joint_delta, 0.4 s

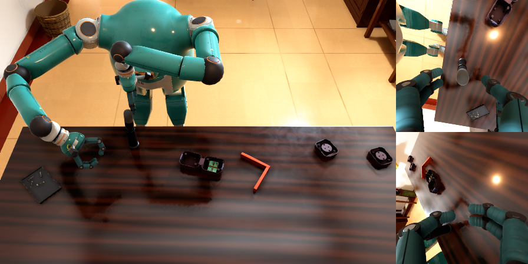R joints 78 68 -53 91 -62 62 -96, 551 -148 912, 5 69 -72, 60 -60 -53, 20, tips 0 -19 129, 12 18 131, -12 18 131. L joints 117 35 -63 107 -76 100 111, 363 -34 1020, -1 1 -100, 98 19 -1, 71, tips 0 45 146, 12 -44 147, -12 -44 147. Torso joints 424. Base. Camera 1263 210 1935, -64 1 -77, 0 100 1

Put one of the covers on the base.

R501500499501499500502501t500500500i500500500m500500500 L499502501502500500500501t500500500i500500500m500500500 B492544499
